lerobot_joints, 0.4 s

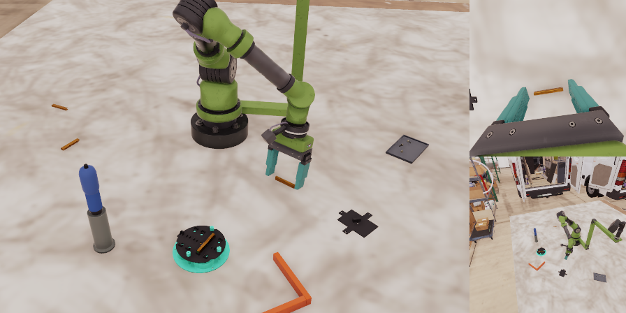R joints 9 41 70 134 -86 65 -57, 219 203 26, 17 -10 -98, -52 -85 0, 78. Camera 1184 208 787, -80 -11 -59, -13 99 0
{"j1.pos": 9.3, "j2.pos": 41.2, "j3.pos": 69.9, "j4.pos": 134.5, "j5.pos": -85.8, "j6.pos": 64.6, "j7.pos": -56.7, "grip.pos": 83}

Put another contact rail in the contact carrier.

{"j1.pos": 18.9, "j2.pos": 46.9, "j3.pos": 72.7, "j4.pos": 132.7, "j5.pos": -79.3, "j6.pos": 60.3, "j7.pos": -67.1, "grip.pos": 83}
